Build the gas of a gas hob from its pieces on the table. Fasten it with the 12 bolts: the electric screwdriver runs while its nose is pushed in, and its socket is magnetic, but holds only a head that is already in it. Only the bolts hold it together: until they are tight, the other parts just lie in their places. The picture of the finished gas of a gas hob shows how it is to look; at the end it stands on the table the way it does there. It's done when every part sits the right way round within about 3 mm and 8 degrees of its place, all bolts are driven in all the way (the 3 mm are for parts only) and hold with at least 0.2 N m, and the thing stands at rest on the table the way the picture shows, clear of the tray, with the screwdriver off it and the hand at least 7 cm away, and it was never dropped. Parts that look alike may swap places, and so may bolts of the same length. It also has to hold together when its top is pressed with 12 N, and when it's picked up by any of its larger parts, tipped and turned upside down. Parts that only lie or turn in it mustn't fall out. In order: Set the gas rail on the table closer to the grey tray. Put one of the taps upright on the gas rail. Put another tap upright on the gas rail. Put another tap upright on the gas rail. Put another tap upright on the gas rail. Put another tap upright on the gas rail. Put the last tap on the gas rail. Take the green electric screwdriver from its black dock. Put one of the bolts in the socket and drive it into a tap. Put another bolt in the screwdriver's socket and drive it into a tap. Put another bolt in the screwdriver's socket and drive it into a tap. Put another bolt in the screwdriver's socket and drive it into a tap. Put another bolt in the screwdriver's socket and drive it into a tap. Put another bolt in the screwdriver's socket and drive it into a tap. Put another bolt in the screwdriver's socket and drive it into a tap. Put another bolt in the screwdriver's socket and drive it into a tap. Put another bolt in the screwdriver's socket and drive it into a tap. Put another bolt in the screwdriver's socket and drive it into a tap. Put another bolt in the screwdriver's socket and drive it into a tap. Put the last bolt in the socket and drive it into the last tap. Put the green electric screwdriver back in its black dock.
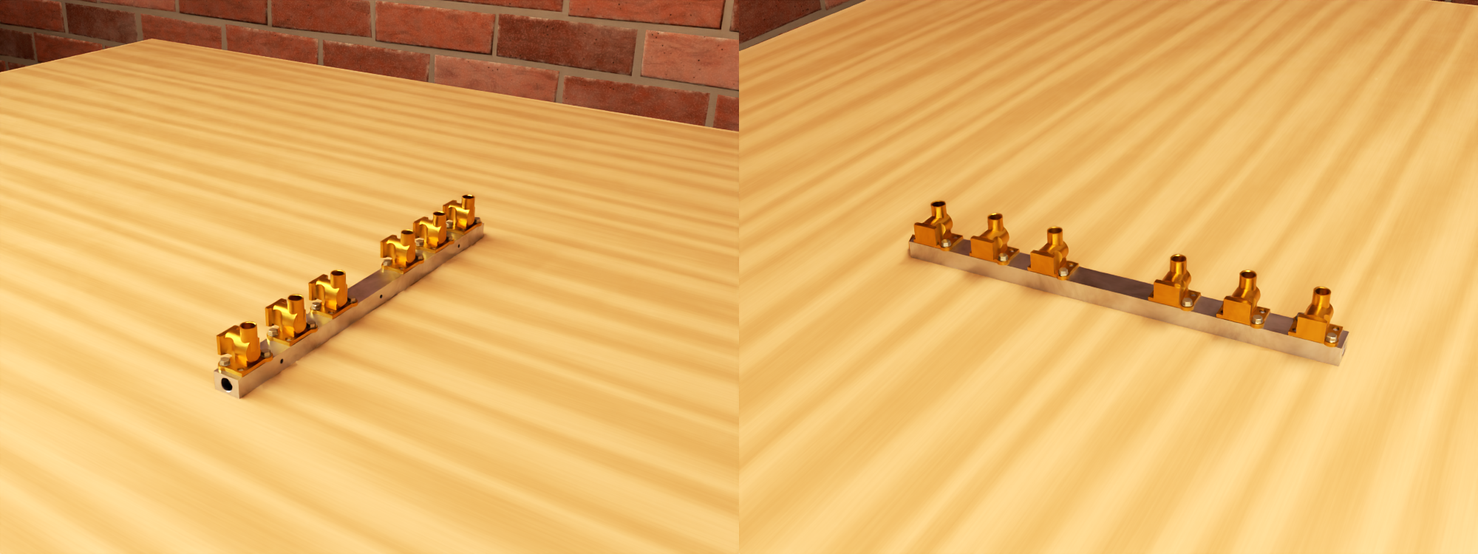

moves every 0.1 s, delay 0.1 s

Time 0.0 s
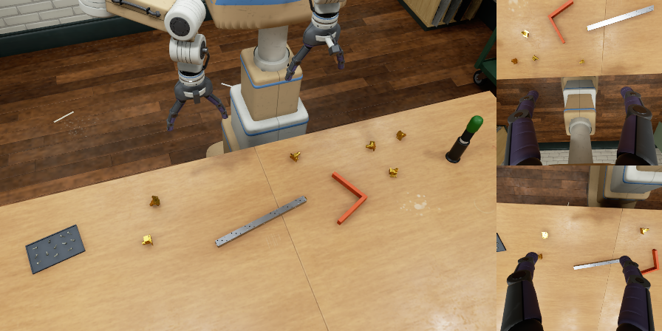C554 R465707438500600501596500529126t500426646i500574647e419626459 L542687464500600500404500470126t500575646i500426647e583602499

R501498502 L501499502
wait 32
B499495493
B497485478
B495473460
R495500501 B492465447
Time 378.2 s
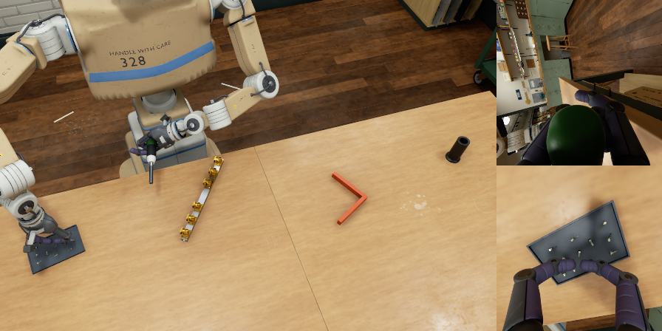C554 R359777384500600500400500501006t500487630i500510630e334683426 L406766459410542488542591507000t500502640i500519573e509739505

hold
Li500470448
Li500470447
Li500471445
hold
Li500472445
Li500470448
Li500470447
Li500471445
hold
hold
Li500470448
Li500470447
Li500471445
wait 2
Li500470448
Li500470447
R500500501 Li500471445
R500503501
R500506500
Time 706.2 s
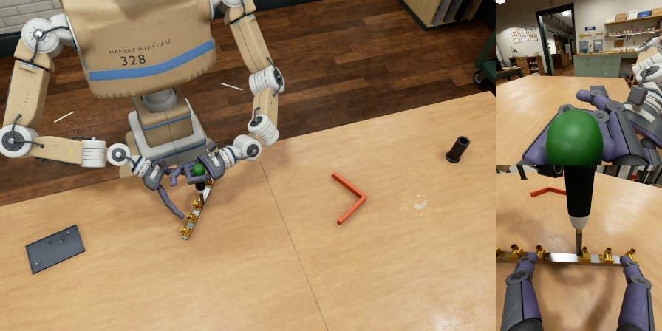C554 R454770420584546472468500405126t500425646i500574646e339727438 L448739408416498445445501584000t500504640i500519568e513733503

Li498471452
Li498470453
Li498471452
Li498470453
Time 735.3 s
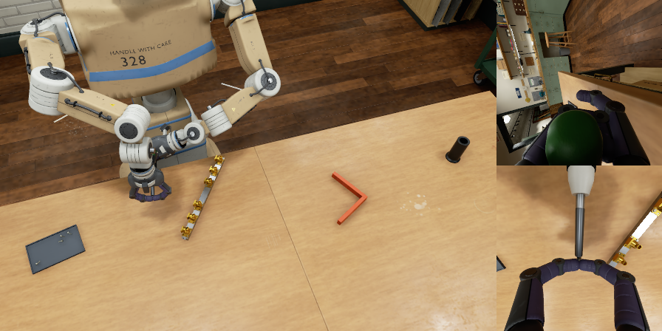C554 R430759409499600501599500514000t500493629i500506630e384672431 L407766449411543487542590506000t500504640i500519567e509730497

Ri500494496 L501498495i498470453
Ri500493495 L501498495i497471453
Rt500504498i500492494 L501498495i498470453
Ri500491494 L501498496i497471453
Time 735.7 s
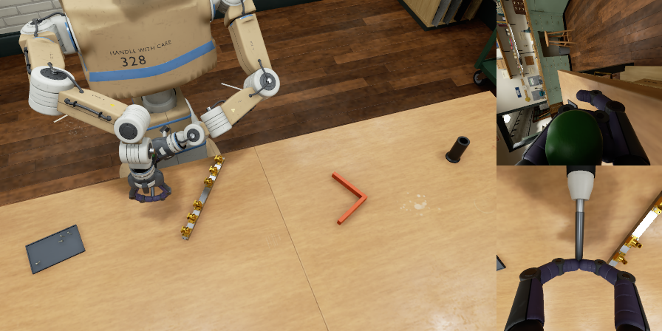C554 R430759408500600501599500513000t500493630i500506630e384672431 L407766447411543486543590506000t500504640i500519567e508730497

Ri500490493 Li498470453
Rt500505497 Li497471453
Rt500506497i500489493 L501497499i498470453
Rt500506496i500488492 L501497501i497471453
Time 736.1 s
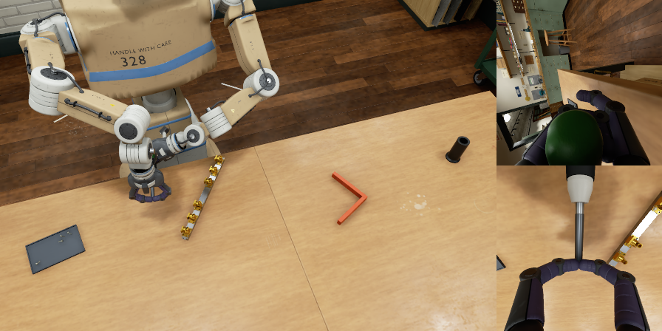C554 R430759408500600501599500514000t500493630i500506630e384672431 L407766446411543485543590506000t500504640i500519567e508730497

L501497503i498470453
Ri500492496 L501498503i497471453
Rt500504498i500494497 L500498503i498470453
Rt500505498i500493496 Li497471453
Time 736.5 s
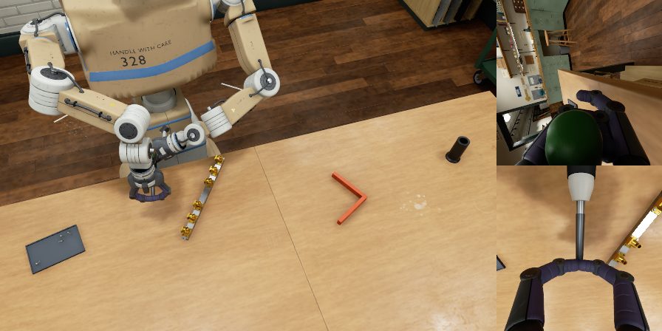C554 R430759409499600501599500514000t500494629i500504629e384672431 L407766447411543486542590506000t500504640i500519567e509730497

Li498470453
Rt500506497i500491495 Li497471453
Rt500506496i500490494 Li498470453
Rt500507496 Li497471453
Ri500489493 Li498470453
Rt500508495i500488492 Li497471453
Ri500487492 Li498470453
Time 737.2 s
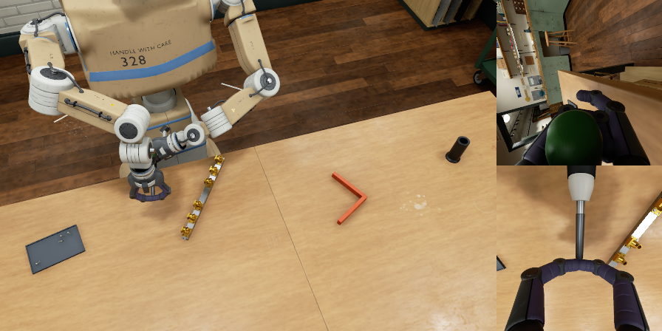C554 R430759409499600501599500514000t500495629i500504630e384672431 L407766447411543486542590506000t500504640i500519567e508730497

Rt500509494i500486491 Li497471453
Ri500486490 Li498470453
Rt500510493i500485489 Li497471453
Ri500484489 Li498470453
Li497471453
Li498470453
Li497471453
Li498470453
Li497471453
Li498470453
Li497471453
Li498470453
Li497471453
Li498470453
Li497471453
Li498470453
Li497471453
Li498470453
Li497471453
Li498470453
Li497471453
Li498470453
Li497471453
Li498470453
Li497471453
Li498470453
Li497471453
Li498470453
Li497471453
Li498470453
Rt500508494i500487491 Li497471453
Rt500498498i500499496 Li498470453
Rt500489500i500511500 Li497471453
Rt500486502i500515501 Li498470453
Rt500487503 Li497471453
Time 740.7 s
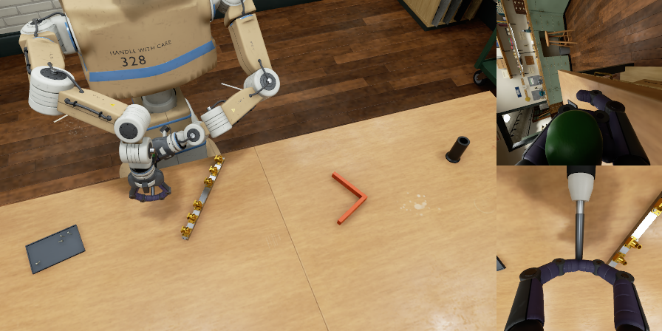C554 R430759409499600501599500514000t500492628i500505628e384672431 L407766447411543486542590506000t500504640i500519567e508730497

Rt500493501 Li498470453
Rt500498500 Li497471453
Li498470453
Li497471453
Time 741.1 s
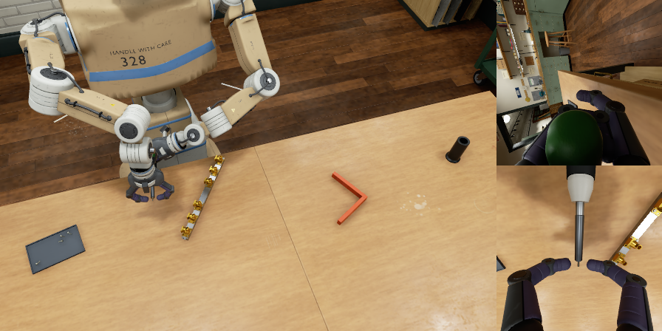C554 R430759409499600501599500514022t500480630i500519631e384672431 L407766447411543487543590506000t500504640i500519567e508730497

Li498470453
Li497471453
Li498470453
R500499500500501498500 L500496504501499500500i497471453
R501499496501503496500 L500492509503498501500i498470453
R502501495505509489500 L502483513507494504500i497471453
R505502496509516481500i500501500 L504472515513489507500i498470453
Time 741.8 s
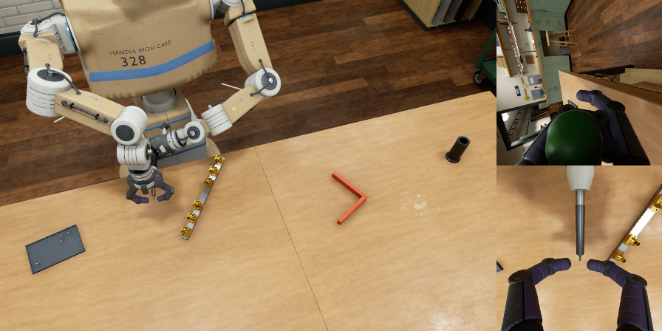C554 R431759408504600502599496511022t500480630i500519631e382672430 L407764449410542486541591510000t500504640i500519567e509731498

R506503500513522474500t500488500i500513500 L506462512519484510500i497471453e515508517
R507504504517527471500t500489504i500519512 L509455506523482513500i498470454
R508504507520531470500t500490501i500511500 L513453498525481516500i497471453
R510505508523533472500t500492506i500516513 L517455489525482518500i498470454
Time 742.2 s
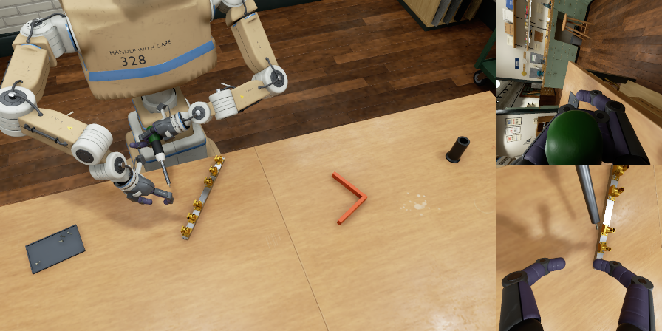C554 R435761408541590513589463474044t500471632i500532636e362682424 L411748452409533475521588543000t500504640i500519567e515734504

R511505508525535475500t500477513i500518508e453546507 L520459481525484518500i497471453
R513505509527536479500t500471513i500530510 L522463474523485518500i498470454
R514505511528537482500t500464508i500532504 L524469468522486518500i497471453
R514507512527537484500 L524476466521488517500i498470454
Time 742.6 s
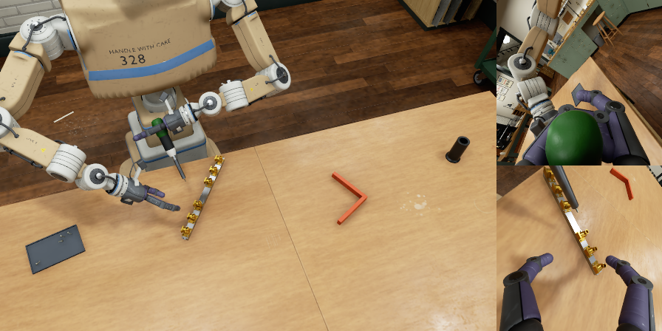C554 R440763411573567512550458424093t500445646i500555646e341700426 L419733443409521464487568572000t500504640i500519567e518734507

R515507512526538485500t500485500 L524479462520490517500i497471453
R516506513525539487500e488539519 L524484460518490517500i498470454
R514506512521537488500 L524489459517491516500i497471453
R512508511516532490500 L525492458517492516500i498470454
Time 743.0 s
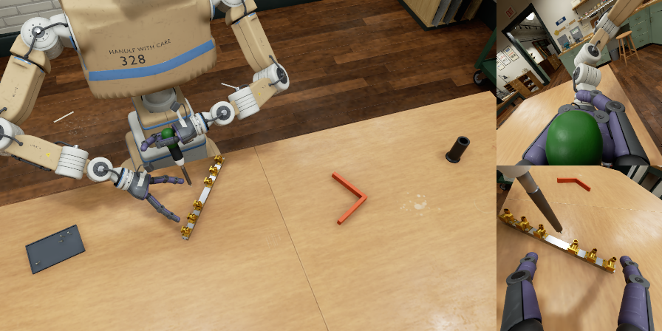C554 R447766414585551489496486401126t500425646i500574647e334716433 L429726426411510455462539584000t500504640i500519567e517733505

R508509508510522493500 L526495458516493515500i497471453
R504509505505512496500 L526499459515493515500i498470454
R502506503502505498500 L523503465513494513500i497471453
L517508474510495509500i498470454
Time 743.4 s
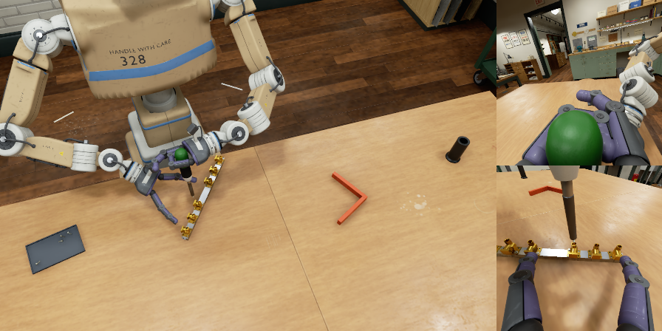C554 R449770416584547473469500405126t500425646i500574647e334727439 L439725408414501449449509586000t500504640i500519567e513730499

L511510484506497505500i497471453
L505509493503498502500i498470454
L502505499i497471453
L500501502i498470454
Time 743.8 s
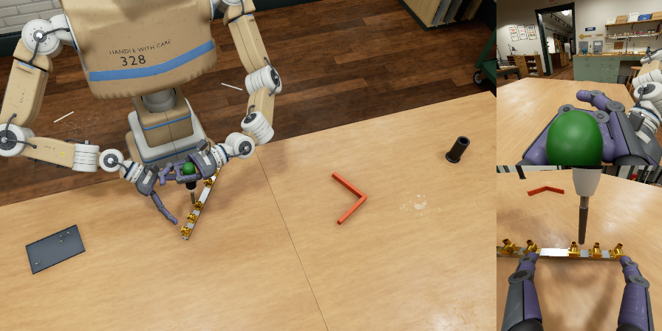C554 R449770416584546472469500405126t500425646i500574647e334728440 L443729402416499446446498584000t500504640i500519567e510728496

Li497471453
Li498470454
Li497471453
Li498470454
Li497471453
Li498470454
Li497471453
Li498470454
Li497471453
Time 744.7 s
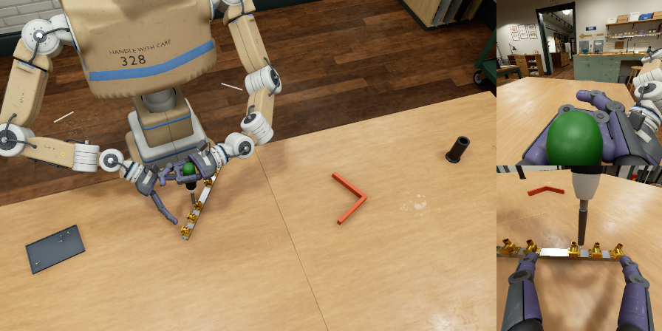C554 R449770416584546472469500405126t500425646i500574647e334728440 L443729402416499445446498584000t500504640i500519567e510728497

Li498470454
Li497471453
Li498470454
Li497471453
Li498470454
Li497471453
Li498470454
Li497471453
Li498470454
Li497471453
Li498470454
Li497471453
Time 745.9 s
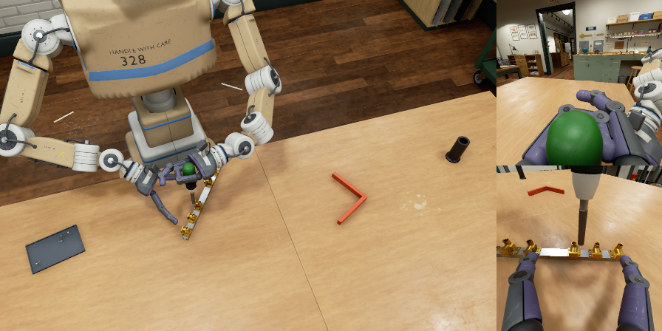C554 R449770416584546472469500405126t500425646i500574647e334728440 L443729402416499445446498584000t500504640i500519567e510728496

Li498470454
Li497471453
Li498470454
Li497471453
Li498470454
Li497471453
Li497470454
L500500502i497471453
L501503502i497470454
L501506502i497471453
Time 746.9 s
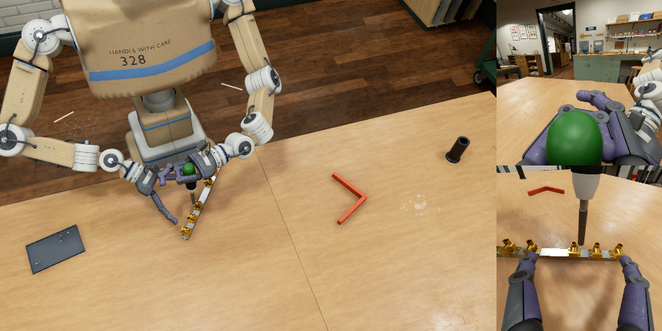C554 R449770416584546472469500405126t500425646i500574647e334728440 L443729402416499445446498584000t500504640i500519567e510728497

L500508501i497470454
L500508501i497471453
L500506502i497470454
L500504503i497471453
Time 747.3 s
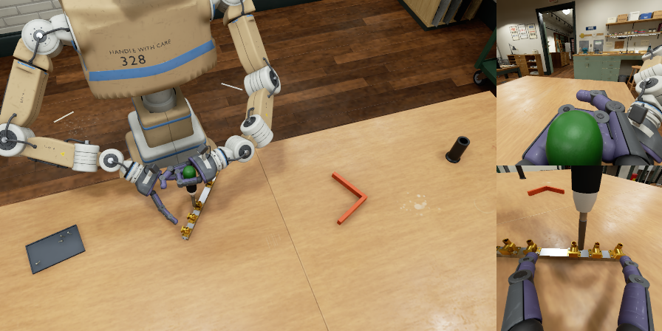C554 R449770416584546472469500405126t500425646i500574647e334728440 L443733402416499446446498584000t500504640i500519567e509729497

L500502503i497470454
Li497471453
Li497470454
L501498502i497471453
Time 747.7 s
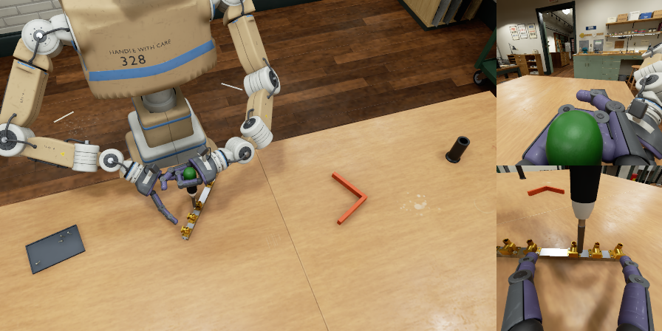C554 R449770416584546472469500405126t500425646i500574647e334728440 L443735402416499446446498584000t500504640i500519567e509729497

Li497470454
Li497471453
Li497470454
Li497471453
Li497470454
Li497471453
Li497470454
Li497471453
Li497470454
Li497471453
Li497470454
Li497471453
Li497470454
Li497471453
Li497470454
Li497471453
Li497470454
Li497471453
Li497470454
Li497471453
L500498502i497470454
L500499502i497471453
L500500502i497470454
L500500502i497471453
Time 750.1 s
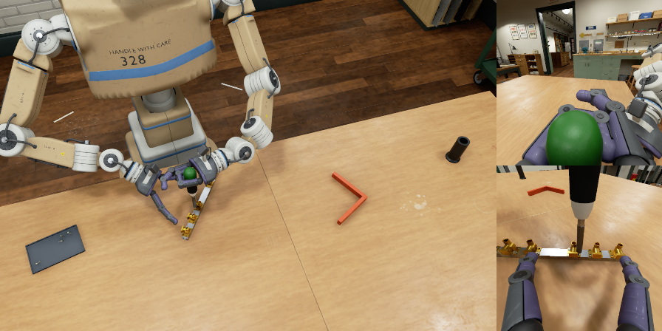C554 R449770416584546472469500405126t500425646i500574647e334728440 L443735403416499445446498584000t500504640i500519567e509729497

L500500502i497470454
L500501502i497471453
Li497470454
Li497471453
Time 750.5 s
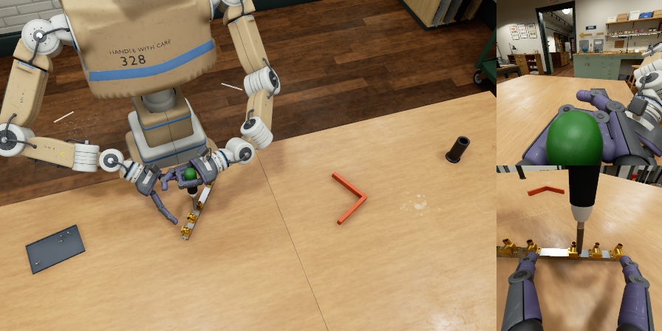C554 R449770416584546472469500405126t500425646i500574647e334728440 L443736403416499445446498584000t500504640i500519567e509730497

L500498501501500500500i497470454
Li497471453
Li497470454
Li497471453
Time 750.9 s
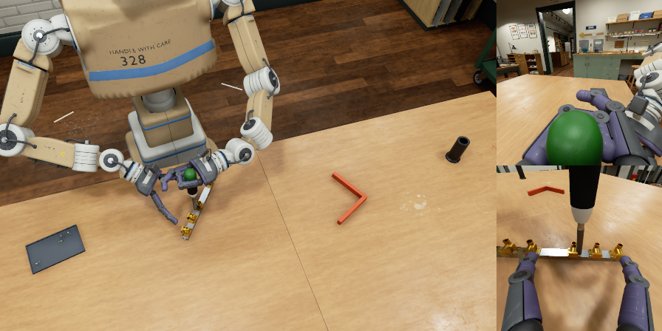C554 R449770416584546472469500405126t500425646i500574647e334728440 L443736402416499446446497584000t500504640i500519567e509730497

L500499502i497470454
Li497471453
L500501502i497470454
L500501502i497471453
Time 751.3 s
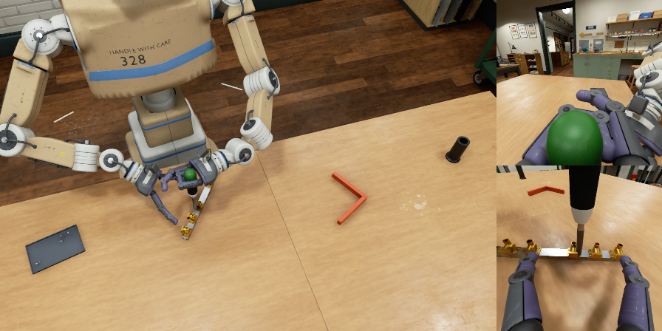C554 R449770416584546472469500405126t500425646i500574647e334728440 L443737403416499446446498584000t500504640i500519567e509730497

L500502502i497470454
L501503502i497471453
L501503502i497470454
L501503502i497471453
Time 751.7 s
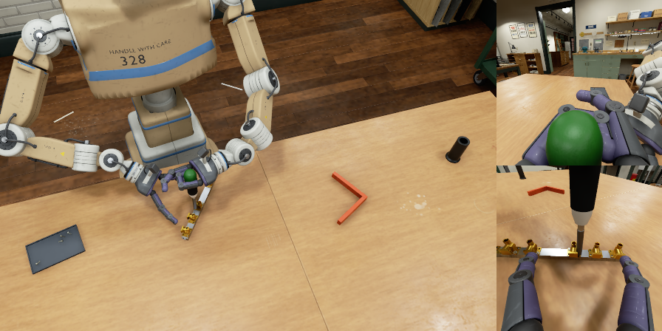C554 R449770416584546472469500405126t500425646i500574647e334728440 L443737403416500446446498584000t500504640i500519567e509729497

Li497470454
L500502502i497471453
Li497470454
L500503502i497471453
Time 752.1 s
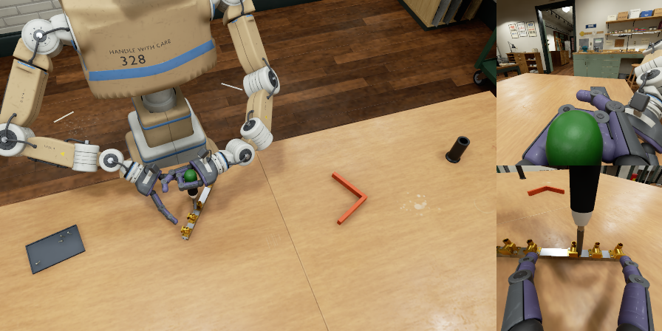C554 R449770416584546472469500405126t500425646i500574647e335728440 L443738402416500446446498584000t500504640i500519567e509729497

Li497470454
Li497471453
Li497470454
Li497471453
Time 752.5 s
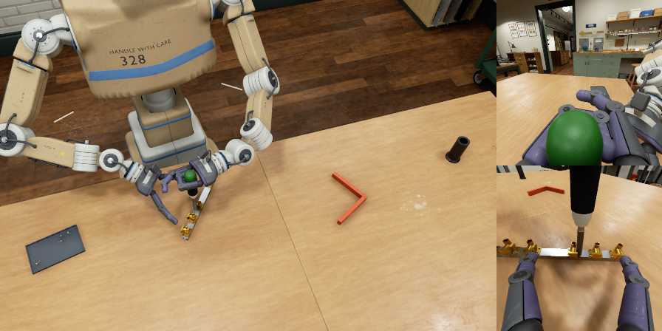C554 R449770416584546472469500405126t500425646i500574647e335728440 L443738402416501446446498584000t500504640i500519567e509729497

Li497470454
L501503503i497471453
Li497470454
L500503502i497471453
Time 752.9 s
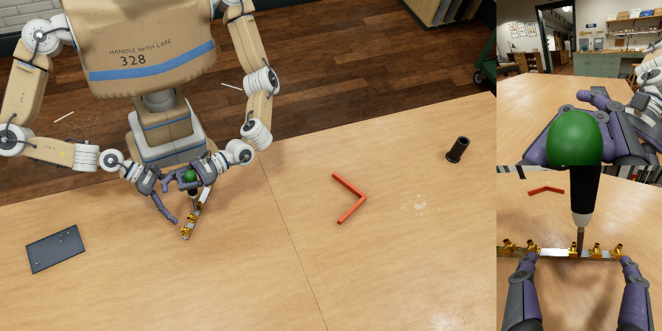C554 R449770416584546472469500405126t500425646i500574647e335728440 L443738402416501446446498584000t500504640i500519567e509729497

Li497470454
Li497471453
L501502503i497470454
Li497471453
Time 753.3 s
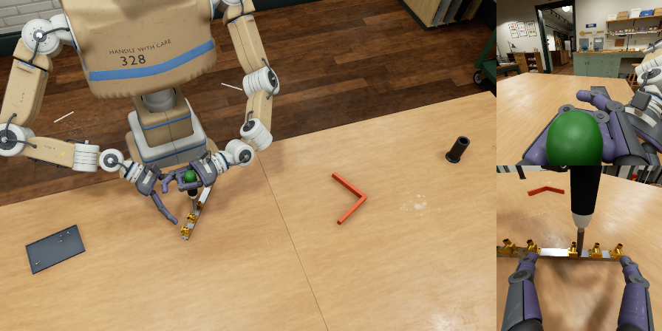C554 R449770416584546472469500405126t500425646i500574647e335728440 L443738402416501446446498584000t500504640i500519567e508729497

L501503503i497470454
Li497471453
Li497470454
L500503502i497471453
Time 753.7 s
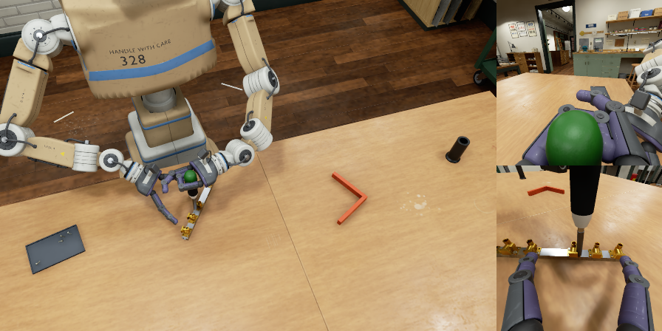C554 R449770416584546472469500405126t500425646i500574647e335728440 L443739402416501446446498584000t500504640i500519567e508729497

Li497470454
Li497471453
Li497470454
Li497471453
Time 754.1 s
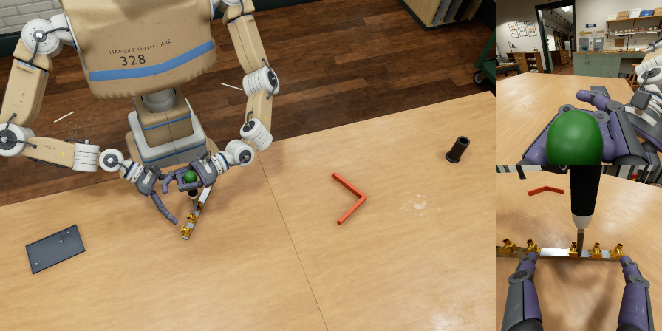C554 R449770416584546472469500405126t500425646i500574647e335728440 L443739402416501446446498584000t500504640i500519567e508729497

L501503503i497470454
Li497471453
Li497470454
Li497471453
